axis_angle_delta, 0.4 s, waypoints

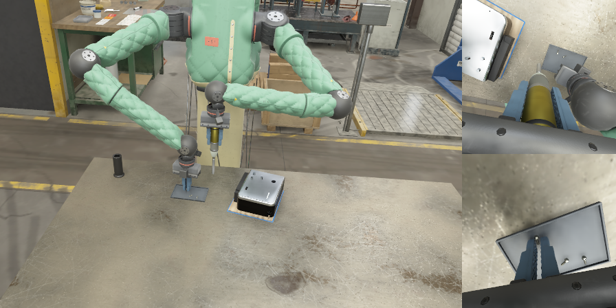R 622 -97 15, 0 0 -100, 23 97 0, 7. L 645 16 265, 0 0 -100, -1 -100 0, 34. Base. Camera 2036 102 1041, -86 -1 -51, -4 100 5

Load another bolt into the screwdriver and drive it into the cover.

right position: 0.0 0.0 0.3; rotation: -0.17 -0.98 0.05 0.1; gripper: 0.0
left position: 0.0 0.1 0.1; gripper: 0.0
base: 0.0 0.0 0.0
